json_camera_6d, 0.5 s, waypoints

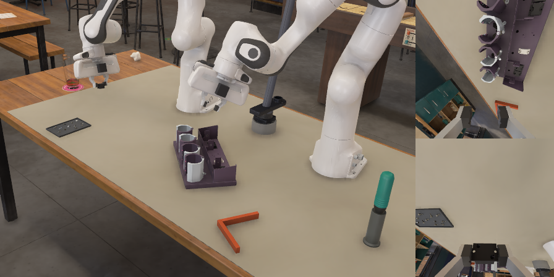R -460 -234 2093, 16 98 14, 75 -21 63, 33. L 10 -109 1595, -39 90 21, 88 31 36, 34. Camera 888, 4 -89 -46
{"right": {"position": [-0.460, -0.234, 2.093], "rotation": [-0.645, -0.001, 0.764, 0.747, -0.209, 0.631], "gripper": 0.033}, "left": {"position": [0.010, -0.109, 1.595], "rotation": [-0.257, -0.321, 0.911, 0.883, 0.306, 0.356], "gripper": 0.034}}

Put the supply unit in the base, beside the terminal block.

{"right": {"position": [-0.435, -0.191, 1.980], "rotation": [-0.820, 0.393, 0.416, 0.372, -0.186, 0.909], "gripper": 0.027}, "left": {"position": [-0.077, -0.155, 1.660], "rotation": [0.180, -0.015, 0.983, 0.842, 0.519, -0.147], "gripper": 0.034}}
